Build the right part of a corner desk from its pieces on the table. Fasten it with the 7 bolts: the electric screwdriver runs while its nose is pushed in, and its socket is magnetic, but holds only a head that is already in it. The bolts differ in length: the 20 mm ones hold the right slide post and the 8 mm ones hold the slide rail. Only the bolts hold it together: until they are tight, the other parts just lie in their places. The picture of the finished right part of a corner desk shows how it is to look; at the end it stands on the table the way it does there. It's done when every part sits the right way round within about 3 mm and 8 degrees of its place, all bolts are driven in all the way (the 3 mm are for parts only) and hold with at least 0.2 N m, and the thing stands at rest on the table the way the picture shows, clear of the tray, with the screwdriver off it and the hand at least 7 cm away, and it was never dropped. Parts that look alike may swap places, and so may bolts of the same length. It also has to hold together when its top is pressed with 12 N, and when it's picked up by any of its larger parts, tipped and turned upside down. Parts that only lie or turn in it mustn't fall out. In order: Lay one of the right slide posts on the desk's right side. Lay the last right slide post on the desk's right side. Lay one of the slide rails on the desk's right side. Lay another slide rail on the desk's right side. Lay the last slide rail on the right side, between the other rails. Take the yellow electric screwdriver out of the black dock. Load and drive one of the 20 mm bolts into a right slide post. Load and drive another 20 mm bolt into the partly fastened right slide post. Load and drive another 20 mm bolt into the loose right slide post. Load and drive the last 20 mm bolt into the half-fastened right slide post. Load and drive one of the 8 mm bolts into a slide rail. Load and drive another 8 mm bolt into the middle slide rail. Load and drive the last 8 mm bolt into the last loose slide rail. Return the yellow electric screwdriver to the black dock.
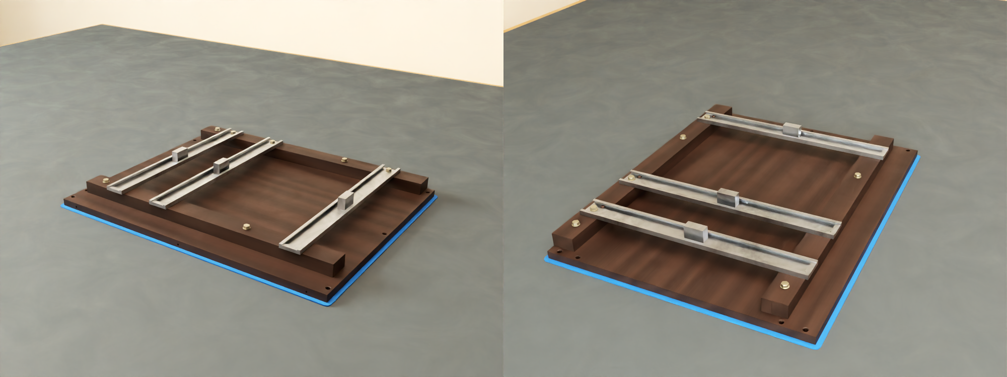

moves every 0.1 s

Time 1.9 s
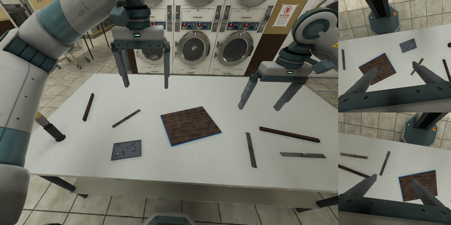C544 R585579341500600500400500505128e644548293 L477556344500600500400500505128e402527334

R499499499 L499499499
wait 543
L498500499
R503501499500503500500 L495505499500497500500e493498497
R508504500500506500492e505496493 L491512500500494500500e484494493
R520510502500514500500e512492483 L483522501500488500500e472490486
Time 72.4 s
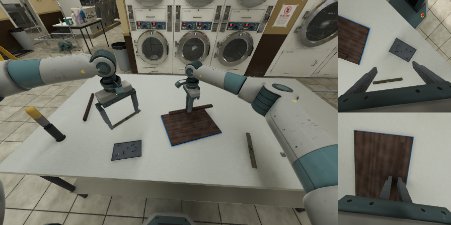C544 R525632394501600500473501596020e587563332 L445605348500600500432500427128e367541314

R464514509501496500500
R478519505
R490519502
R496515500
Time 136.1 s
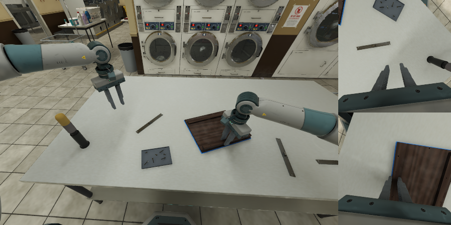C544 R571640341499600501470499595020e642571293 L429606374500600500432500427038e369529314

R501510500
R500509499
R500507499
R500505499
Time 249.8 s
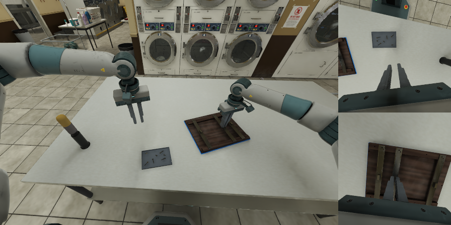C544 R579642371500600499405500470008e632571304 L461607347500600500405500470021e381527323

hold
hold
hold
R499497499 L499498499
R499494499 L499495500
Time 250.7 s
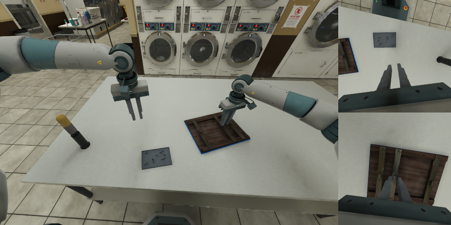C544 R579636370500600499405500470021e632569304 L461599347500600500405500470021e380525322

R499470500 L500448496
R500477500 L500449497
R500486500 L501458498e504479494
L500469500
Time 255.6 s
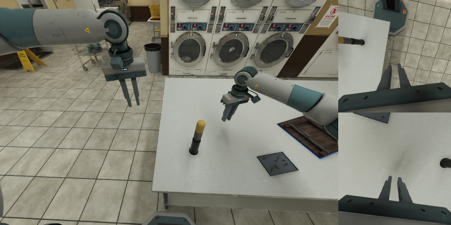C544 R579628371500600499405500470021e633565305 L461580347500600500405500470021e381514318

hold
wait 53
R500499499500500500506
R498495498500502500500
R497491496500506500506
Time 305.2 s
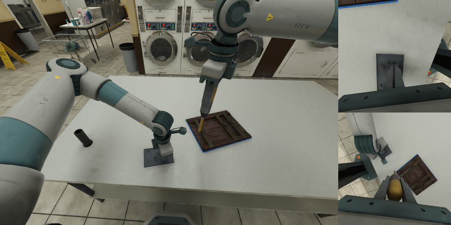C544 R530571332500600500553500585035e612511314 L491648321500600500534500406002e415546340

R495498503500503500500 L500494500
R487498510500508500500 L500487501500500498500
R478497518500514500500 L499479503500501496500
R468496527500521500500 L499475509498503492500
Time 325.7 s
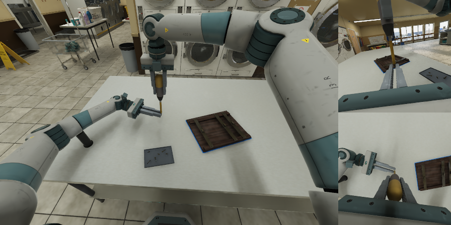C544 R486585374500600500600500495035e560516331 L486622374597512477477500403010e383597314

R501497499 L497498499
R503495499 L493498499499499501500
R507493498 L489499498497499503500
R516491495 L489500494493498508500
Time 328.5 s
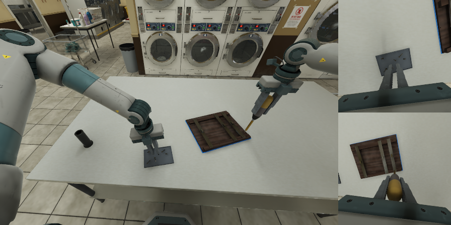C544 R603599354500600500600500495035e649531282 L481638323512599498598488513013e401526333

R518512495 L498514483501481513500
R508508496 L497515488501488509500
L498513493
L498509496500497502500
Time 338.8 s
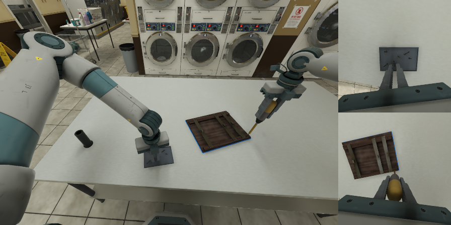C544 R609605353500600500600500495035e651534280 L480644318500600500595500531013e413529337

R500503500
R500503499
hold
R499501499
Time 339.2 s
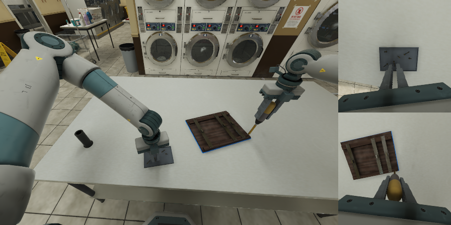C544 R609606354500600500600500495035e651535280 L480644318500600500595500531013e413529337

R499501499
hold
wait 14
R498498499
R498497499
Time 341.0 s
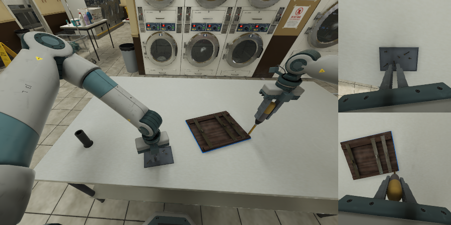C544 R609606354500600500600500495035e651535280 L480644318500600500595500531013e413529338

R497496499
R496497499500500499500
R497498499
R498499499
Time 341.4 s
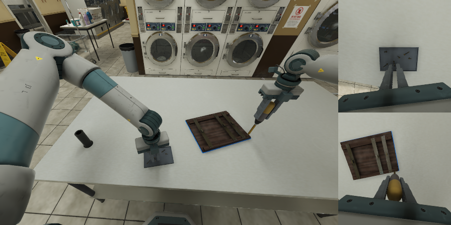C544 R608606354501600500600499495035e651535280 L480644318500600500595500531013e413529337

R499500499
hold
R500500499
hold
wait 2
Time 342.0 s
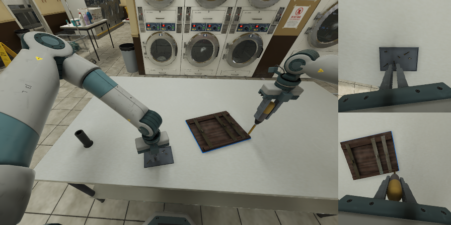C544 R608606354501600500600499495035e651535281 L480644318500600500595500531013e413529338

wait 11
R499498499
R498497499
hold
hold
R498498499
R498499499
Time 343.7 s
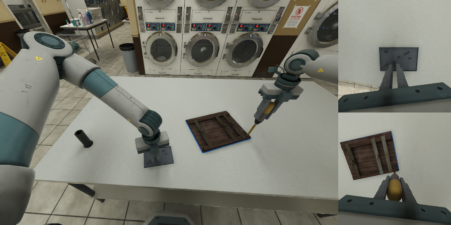C544 R608606354501600500600499495035e651535280 L480644318500600500595500531013e413529337

R498501499
hold
R499502499
hold
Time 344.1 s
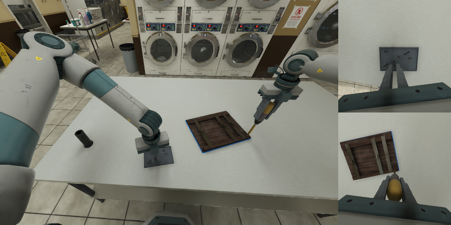C544 R608607354502600500600498495035e651535281 L480644318500600500595500531013e413529338

hold
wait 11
R499500499
R499498499
R499497499
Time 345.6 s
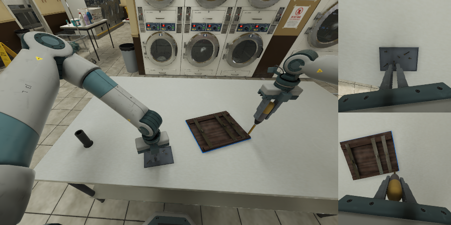C544 R608606354501600500600499495035e651535281 L480644318500600500595500531013e413529338

R499497499
hold
R498499499500500499500
R498500499
R498501499
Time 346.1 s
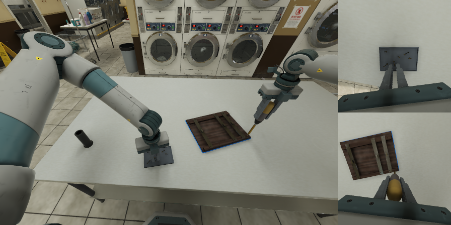C544 R608606354502600500600498495035e650535281 L480644318500600500595500531013e413529338

R499502499
hold
hold
hold
hold
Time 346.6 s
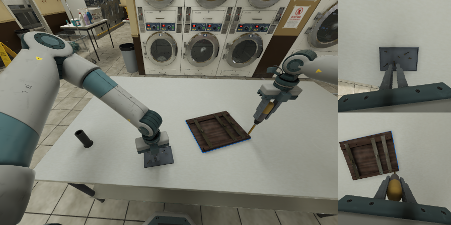C544 R608607354502600499600498495035e650535281 L480644318500600500595500531013e413529338

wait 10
R499500499
R499498499
R499497499e498496503
R498497499
hold
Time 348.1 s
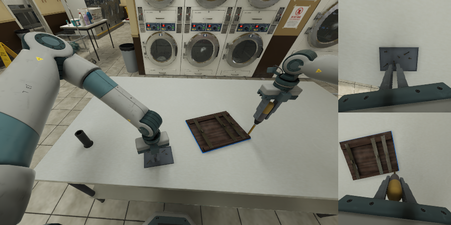C544 R608607354502600499600498495035e650534281 L480644318500600500595500531013e413529338

R498499500
R498500500
R498501499
R499501499500500500500
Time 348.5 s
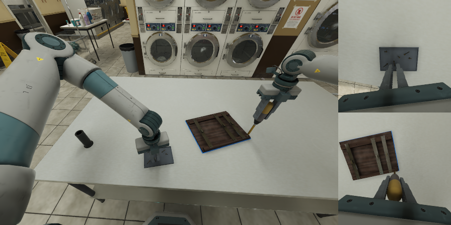C544 R608607354503600499600497495035e650534282 L480644318500600500595500531013e413529338

hold
R499501499
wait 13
R499500499
R499498499
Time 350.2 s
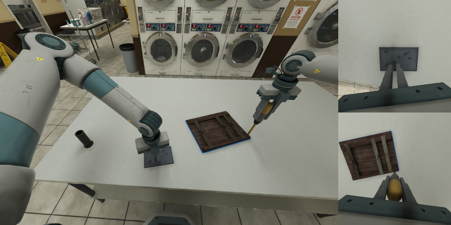C544 R608607354503600499600497495035e650534282 L480644318500600500595500531013e413529338

R500497499
R500496500
R499498500
R499499500
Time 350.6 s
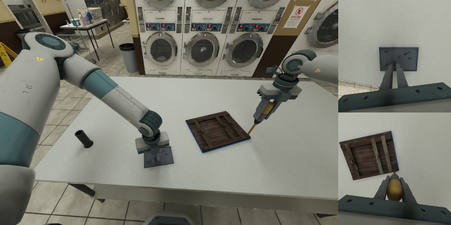C544 R608607354502600499600498495035e650534282 L480644318500600500595500531013e413529338

R498500499
R498501499500500500500
R498502499
hold
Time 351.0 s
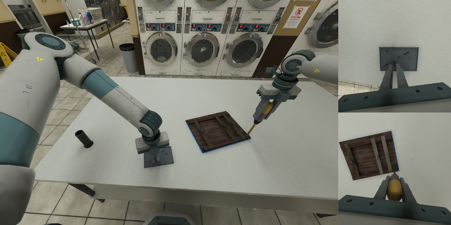C544 R608607354503600499600497495035e650534282 L480644318500600500595500531013e413529338

hold
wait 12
R499500499
R499498499
R499497499
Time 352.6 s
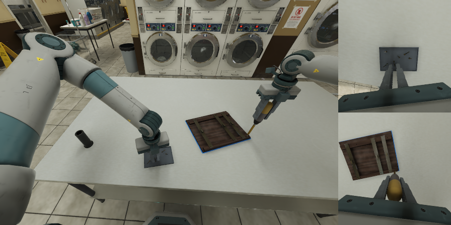C544 R608607354503600499600497495035e650534282 L480644318500600500595500531013e413529338

R499496499
R499498499
hold
R499500499
R499501499
hold
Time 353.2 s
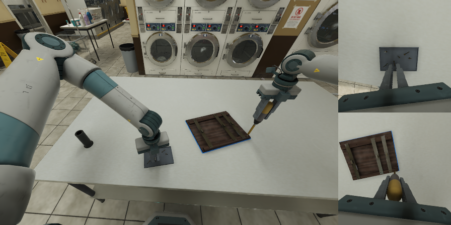C544 R608607354502600499600498495035e650534282 L480644318500600500595500531013e413529338

hold
hold
R499501499
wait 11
R499499500
R499497500
R499496500499500500500
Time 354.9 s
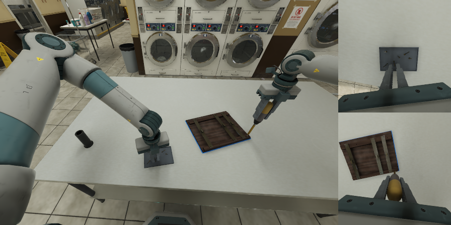C544 R608607354502600499600498495035e650534282 L480644318500600500595500531013e413529338

hold
R499497500
R498497499
R498499499
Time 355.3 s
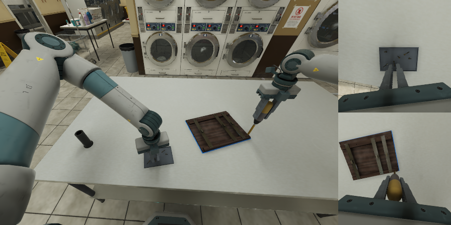C544 R608607354502600498600498495035e649534283 L480644318500600500595500531013e413529337

R498501499
hold
hold
hold
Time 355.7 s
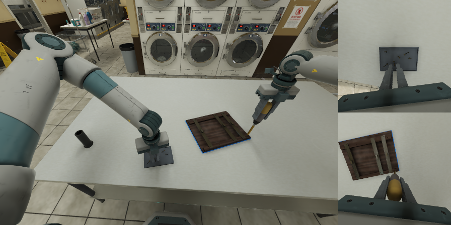C544 R607608354502600498600497495035e649535283 L480644318500600500595500531013e413529337

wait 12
R499499499
R499501499
R499503499
hold
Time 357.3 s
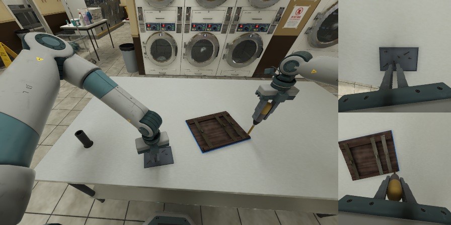C544 R607609355502600498600497495035e649535283 L480644318500600500595500531013e413529338

R499502499
R499501499
R499501499
R499501499
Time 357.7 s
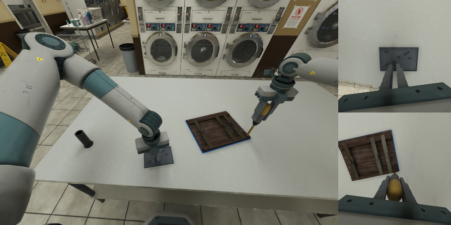C544 R607610355502600498600498495035e649535283 L480644318500600500595500531013e413529338

R499501499
hold
hold
hold
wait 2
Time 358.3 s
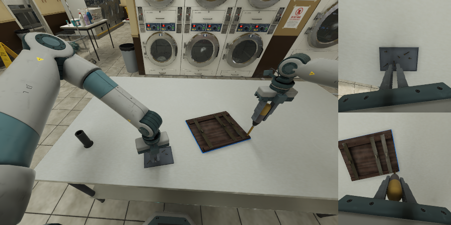C544 R608610355502600498600497495035e649536283 L480644318500600500595500531013e413529338

Re501520502
R499502499
hold
R499502499
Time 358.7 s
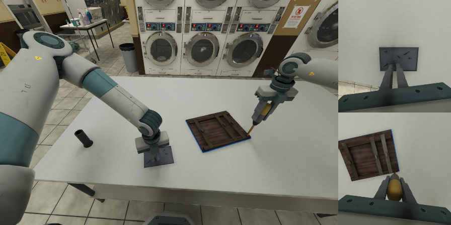C544 R608610355502600497600497495035e650539283 L480643318500600500595500531013e413528338

hold
R499502499
hold
R499503499
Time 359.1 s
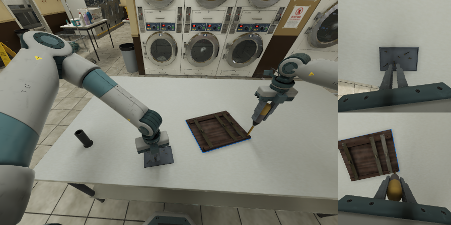C544 R608610355502600498600497495035e650540284 L480643318500600500595500531013e413528338

hold
hold
hold
R499503499
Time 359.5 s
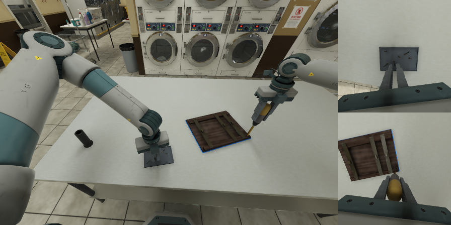C544 R608610355503600498600497495035e650540284 L480643318500600500595500531013e413528338

hold
hold
hold
R499503500
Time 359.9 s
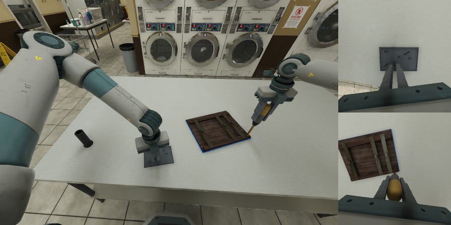C544 R608610355503600498600497495035e650540284 L480643318500600500595500531013e413528338

hold
hold
hold
R499503499
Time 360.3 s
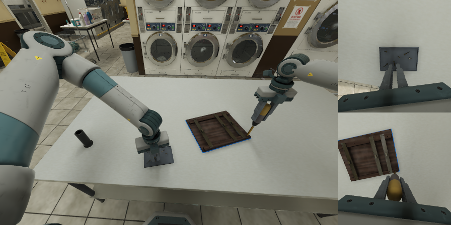C544 R608611355503600497600497495035e650540284 L480643318500600500595500531013e413528338

hold
hold
hold
R499503499
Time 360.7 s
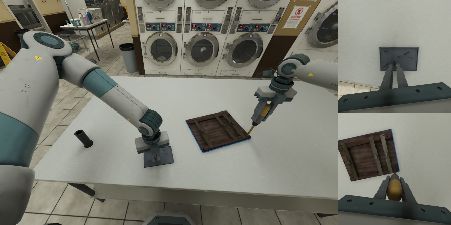C544 R608611355503600497600497495035e650540284 L480643318500600500595500531013e413528338

hold
hold
hold
R499503499
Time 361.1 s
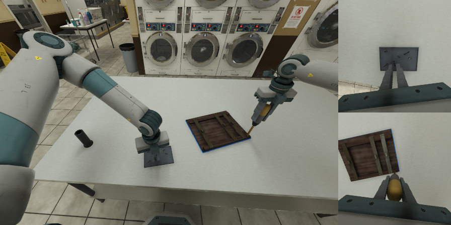C544 R608611355503600497600497495035e650540284 L480643318500600500595500531013e413528338

hold
hold
hold
R499503500
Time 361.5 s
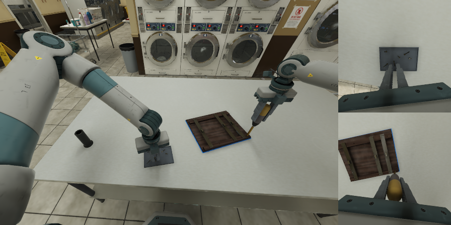C544 R608611355503600497600497495035e650540284 L480643318500600500595500531013e413528338

hold
hold
R499503499
hold
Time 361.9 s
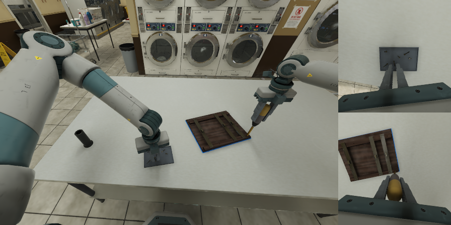C544 R608611355503600497600497495035e650540284 L480643318500600500595500531013e413528338

R499503499
hold
hold
R499503499
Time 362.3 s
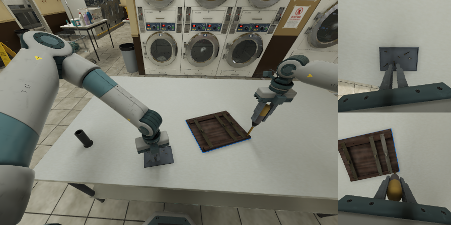C544 R608612355503600497600497495035e650540284 L480643318500600500595500531013e413528338

hold
hold
R499503499
hold
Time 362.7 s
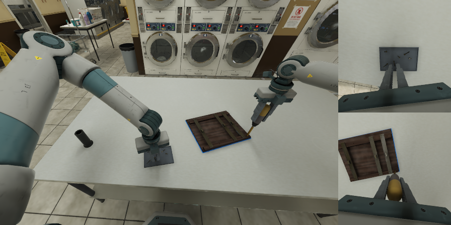C544 R608612355503600497600497495035e650541284 L480643318500600500595500531013e413528338

hold
R499503500
hold
hold
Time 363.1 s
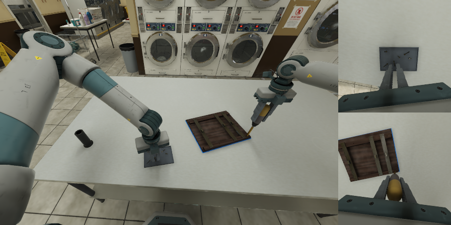C544 R608612355502600497600497495035e650541284 L480643318500600500595500531013e413528338

hold
R499503499
hold
hold
